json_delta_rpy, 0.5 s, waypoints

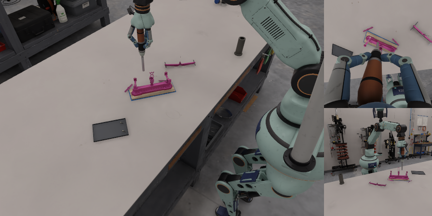R 615 95 258, 3 3 -100, -68 -73 -5, 21, tips 0 -26 145, 14 6 143, -14 7 143. Base. Camera -13 787 836, 42 -55 -73, -80 -60 -1

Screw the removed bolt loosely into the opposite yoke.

{"arm": {"position": {"x": -59.4, "y": -76.5, "z": -14.3}, "rotation": {"roll": -0.2, "pitch": 0.1, "yaw": -6.2}, "grip": 0.05, "thumb": {"thumb_x": 0.0, "thumb_y": 29.0, "thumb_z": -16.0}, "index": {"index_x": -22.1, "index_y": -19.0, "index_z": -19.9}, "middle": {"middle_x": 21.0, "middle_y": -19.0, "middle_z": -17.9}}, "base": {"forward": 0.0, "left": 0.4, "turn_left": 0.0}}
